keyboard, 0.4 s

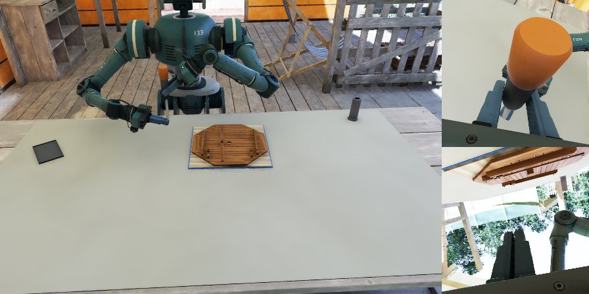R -227 656 1174, 97 20 -12, 13 0 99, 2. L -214 522 1173, -79 59 -17, -21 0 98, 29. Base. Camera 793, -1 55 83, 100 1 0

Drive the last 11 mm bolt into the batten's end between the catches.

R> d1 r1 l1 L> x29
